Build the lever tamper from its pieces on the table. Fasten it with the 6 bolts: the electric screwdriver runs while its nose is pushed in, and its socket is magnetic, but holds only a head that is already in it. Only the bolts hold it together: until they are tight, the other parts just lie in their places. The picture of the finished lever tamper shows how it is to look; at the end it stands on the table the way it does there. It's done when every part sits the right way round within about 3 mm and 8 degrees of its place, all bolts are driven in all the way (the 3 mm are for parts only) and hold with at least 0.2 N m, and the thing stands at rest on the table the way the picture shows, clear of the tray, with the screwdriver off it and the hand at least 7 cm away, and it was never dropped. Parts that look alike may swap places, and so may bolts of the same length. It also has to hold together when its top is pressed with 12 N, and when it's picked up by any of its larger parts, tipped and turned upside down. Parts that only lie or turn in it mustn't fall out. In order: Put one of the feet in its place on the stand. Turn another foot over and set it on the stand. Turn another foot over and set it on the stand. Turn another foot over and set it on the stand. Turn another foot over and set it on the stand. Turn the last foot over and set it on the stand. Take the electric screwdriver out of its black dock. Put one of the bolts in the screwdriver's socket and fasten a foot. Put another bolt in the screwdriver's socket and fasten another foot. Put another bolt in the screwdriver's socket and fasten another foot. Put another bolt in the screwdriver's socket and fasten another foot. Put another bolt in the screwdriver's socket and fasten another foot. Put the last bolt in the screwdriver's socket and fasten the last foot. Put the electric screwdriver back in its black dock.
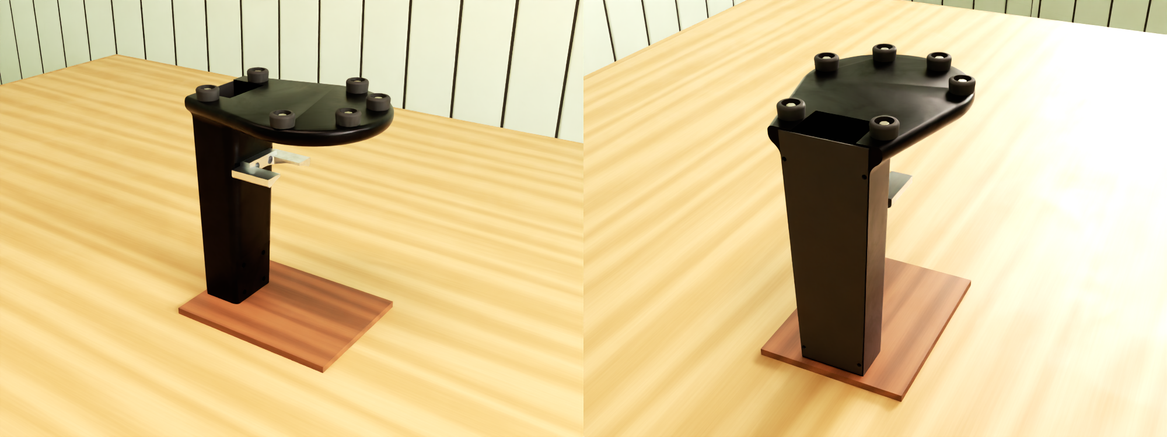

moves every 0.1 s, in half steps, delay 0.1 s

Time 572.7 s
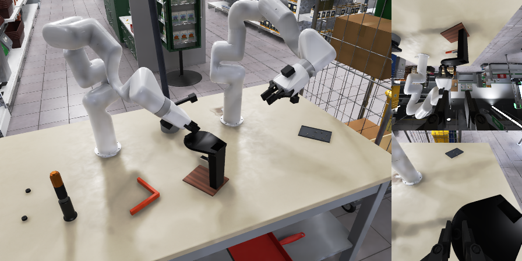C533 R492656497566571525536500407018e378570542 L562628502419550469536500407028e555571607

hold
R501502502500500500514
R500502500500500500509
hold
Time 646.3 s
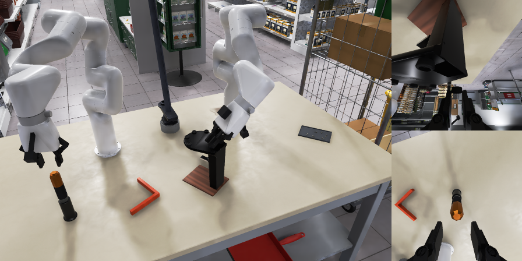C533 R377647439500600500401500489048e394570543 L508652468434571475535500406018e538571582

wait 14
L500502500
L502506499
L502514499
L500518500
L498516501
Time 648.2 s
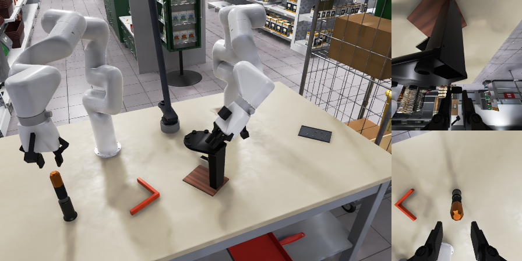C533 R377647439500600500401500489048e394570543 L508653468434571475535500407018e538571581

L498512499
L499508498
L498504499
hold
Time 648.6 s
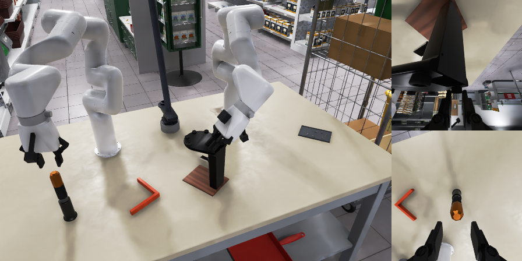C533 R377647439500600500401500489048e394570543 L507656468434571475535500406018e536572580

L500502500500500500515
L500500500500500500509
hold
hold
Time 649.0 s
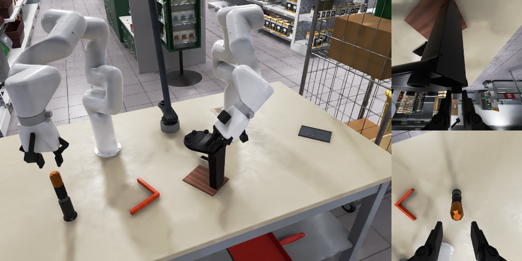C533 R377647439500600500401500489048e394570543 L507656467434571475535500406018e536572580

hold
hold
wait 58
R500502500500498500500
R500504500500492500500 L500494500
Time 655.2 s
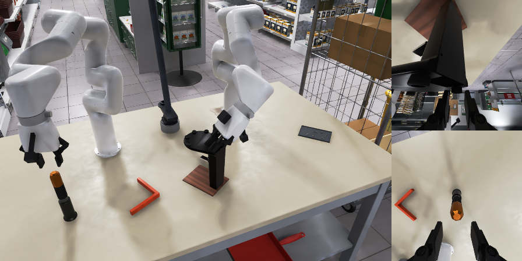C533 R377647439500600500401500489048e394570543 L507656467434571475535500406027e536572580

R502512499500486500500 L502488499
R501522498500480500500 L504480501
R499534498500478500500 L510476508502498499500
R499542498500482500500 L524476518506494498500
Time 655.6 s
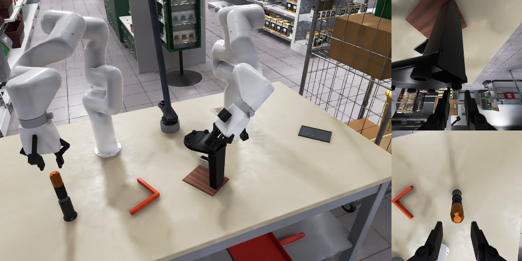C533 R377650439500600500402500480048e393570543 L508654467434571475535500406027e537572581

R501548498500486500500 L537482531509492495483
R502552499 L553494542513490494500
R501548502 L565506549515488494500e562500545
R500544500 L577512556517484493500
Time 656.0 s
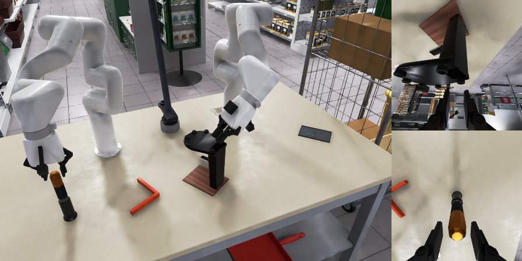C533 R377662438500600500405500470048e392570539 L518650475438575476542506410016e551570592

R499538498 L578512560519484493500
R500530500 L579510563520484490500
R501520502 L577510564518482491500
R500512500 L575512563516482491500
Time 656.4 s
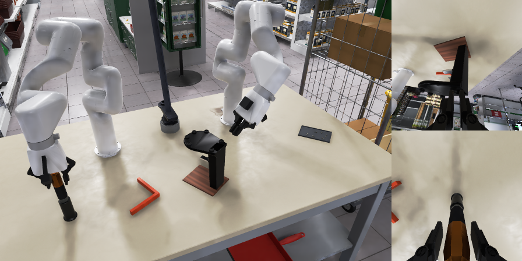C533 R377669438500600500405500470048e391570537 L533653486444580478552514416010e558572601

R499506498 L572516559516484491500
R500504500 L576516558516484491500
R500500500500500500472 L581516561518482491500
R500500500 L583512562516482491500
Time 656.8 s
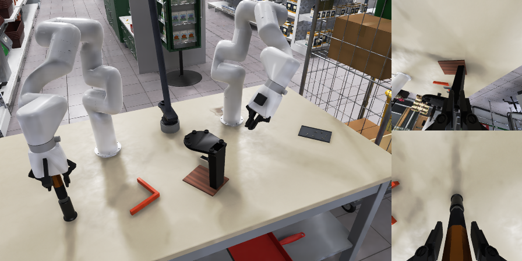C533 R377671438500600500405500470048e390570536 L549656500452586480564519426010e561574613

L578512560514484492500e495508535
L580512559516482491500
L577516564516480490500
L579518563516480490500
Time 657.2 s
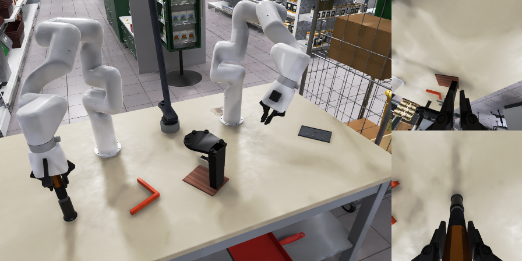C533 R377671438500600500405500470033e390570536 L567658513460590484575523438010e560576621

L580522559514480490500
L578526558514480490500
L576528560512480491500
L574528561511480489500
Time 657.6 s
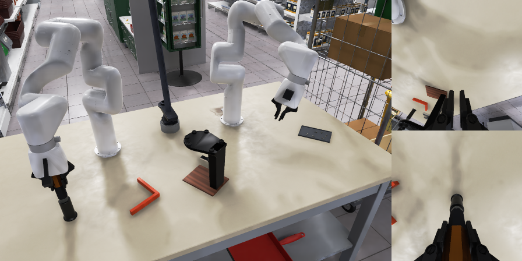C533 R377671438500600500405500470030e390570536 L586664528470595488587522455010e554576626

L579526562511480489500e486498502
L574526559511480489500
L576524558511480489500
L577528562509480489500
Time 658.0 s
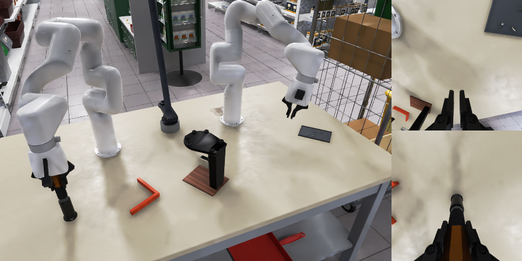C533 R377671438500600500405500470030e390570536 L603670542479597492594518471010e551575625

L584528564509478487500
L579528562509478487500
L577526556509478487500
L575524554507478488500
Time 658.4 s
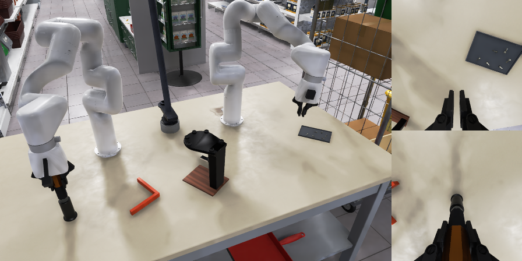C533 R377671438500600500405500470030e390570536 L618675554487599495598512485010e550574620

L572526551505480488500
L570534552505480488500
L562538545506484490500
L547534535504488491500
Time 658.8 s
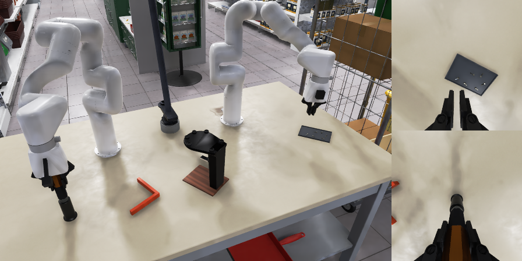C533 R377671438500600500405500470030e390570536 L634681565495600498600505502010e552571609

L532524520502492493500
L515520508501496496500
L504514499
hold
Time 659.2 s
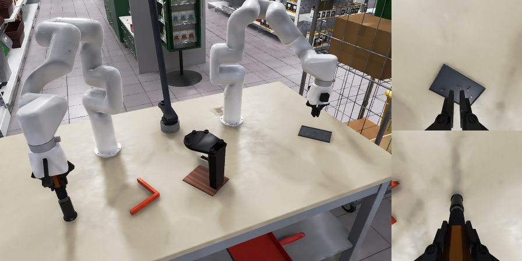C533 R377671438500600500405500470030e390570536 L641687571499600500600500509010e554571591

L499502498
hold
hold
hold
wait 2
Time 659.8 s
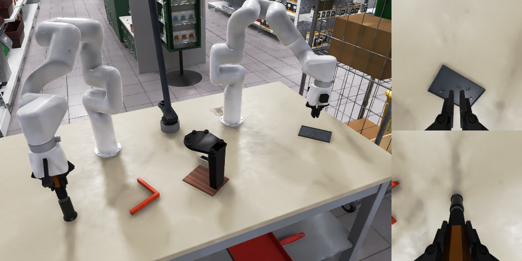C533 R377671438500600500405500470030e390570536 L641688571500600500600500508010e554571591

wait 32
R500498500 L500500500500498500500
R500492500 L501502498500490500500
R500480500 L501502498500476500500
R502464499 L503504495500458500500
R504446499 L503504495500440500500
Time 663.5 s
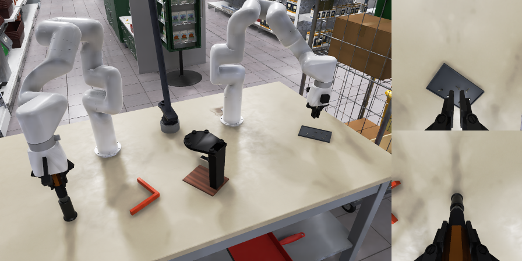C533 R377668438500600500405500470030e391570537 L641688571500600500598500521010e554571590

R502434501 L502506491500428500500
R501426502 L507508494500420500500
R498426501 L504510493500416500500
R499426498 L504510493500412500500
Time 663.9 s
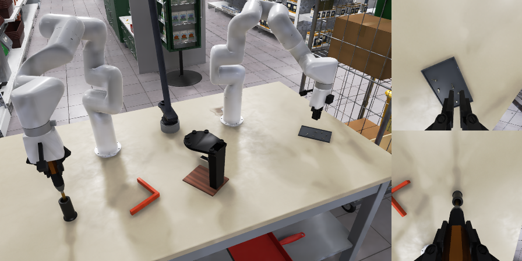C533 R378654439500600500405500470030e392570542 L642690569500600500571500570010e554572582

R509428502 L504510493500410500500e495516443
R523434510 L504510491500412500500
R540442518e519504526 L504510493500410500500
R559448526500502500500 L505508495500408500500
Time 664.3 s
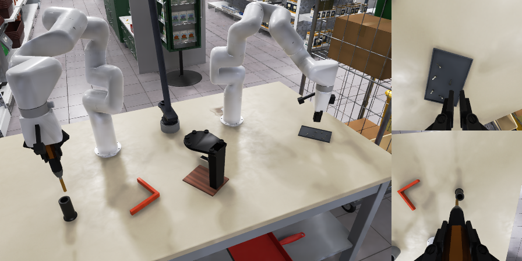C533 R381640440500600500405500470030e394570545 L643692568500600500510500599010e553576571

R576460535 L504510491500414500500
R584468542500502500500 L506510492500418500500
R587470545500502500500 L504510493500414500500
R584468544500504500500 L505510495500410500500
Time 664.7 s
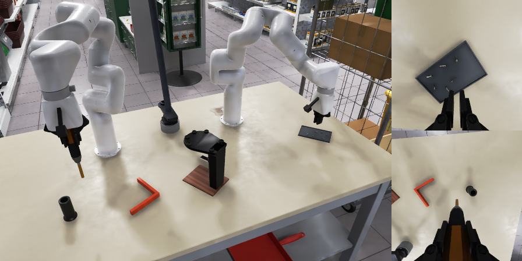C533 R400631450500600499404500471030e399573556 L644695565500600500439500579010e552582558

R584468542 L504510493500410500500e493532452
R588468542502502499500 L504510493500410500500
R590468542e510510522 L504510493500412500500
R590470542500502500500 L505510495500410500500
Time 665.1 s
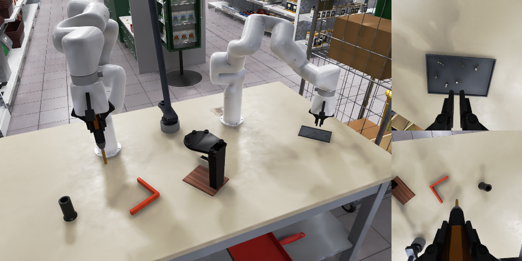C533 R417625458500600500404500473030e400574562 L645697564500600500405500531010e551587551

R588472541 L504510491500410500500
R588474541502502499500 L506510490500408500500
R583476538502504499500 L504510491500414500500
R583478540e507502502 L502510493500420500500e498532471
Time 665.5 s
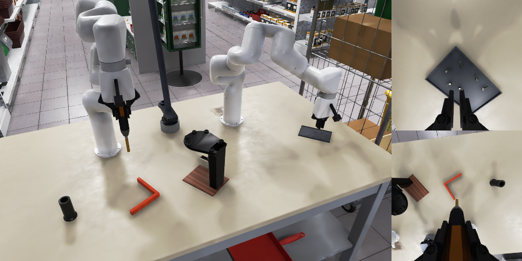C533 R436619467499600500403499475030e401576565 L646699562500600500407500463010e551594543

R587476545500502500500 L504508493500428500500
R590478550500502500500 L504508493498438501500
R590482550 L504506499500454500500
R593484552502502499500e510500491 L500504500500472500500
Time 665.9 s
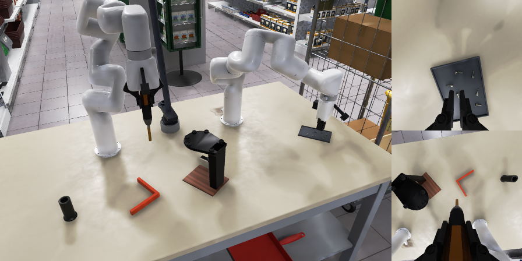C533 R455615477499600500403500477030e402576565 L647701561500600500437500422010e551600538

R591484546500504500500 L499502498500488500500
R590484542
R588484541
R590484542499502498500
